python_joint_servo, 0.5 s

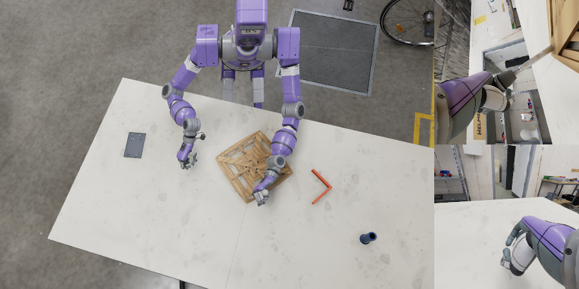R joints 52 40 -18 113 15 -80 86, 585 -276 79, 38 31 -87, 65 -76 2, 0, tips 18 36 106, 19 58 108, 7 44 75, -10 40 66. L joints 78 12 -39 57 -22 -2 -10, 802 75 124, 95 21 -23, -28 90 -33, 0, tips 35 -64 102, 20 -38 67, 5 -37 66, -10 -34 60. Torso joints 356. Base. Camera 1170 -88 1689, -40 -4 -92, -1 100 -3
right.servo_j([0.906, 0.704, -0.322, 1.972, 0.264, -1.404, 1.501])
right.gripper.move(0.000)
right.move_thumb(0.018, 0.036, 0.106)
right.move_index(0.019, 0.058, 0.108)
right.move_middle(0.007, 0.044, 0.075)
right.move_ring(-0.010, 0.040, 0.066)
left.servo_j([1.366, 0.201, -0.679, 0.991, -0.382, -0.035, -0.179])
left.gripper.move(0.000)
left.move_thumb(0.035, -0.064, 0.102)
left.move_index(0.020, -0.038, 0.067)
left.move_middle(0.005, -0.037, 0.066)
left.move_ring(-0.010, -0.034, 0.060)
torso.move(0.356)
base.move(0.000, 0.000, 0.000)

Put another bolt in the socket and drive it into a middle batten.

right.servo_j([0.781, 0.747, -0.208, 2.047, 0.130, -1.658, 1.687])
right.gripper.move(0.001)
right.move_middle(0.007, 0.044, 0.074)
left.servo_j([1.411, 0.259, -0.763, 1.060, -0.317, -0.096, -0.136])
left.move_thumb(0.034, -0.064, 0.102)
left.move_index(0.022, -0.047, 0.057)
left.move_middle(0.005, -0.045, 0.062)
left.move_ring(-0.011, -0.042, 0.054)
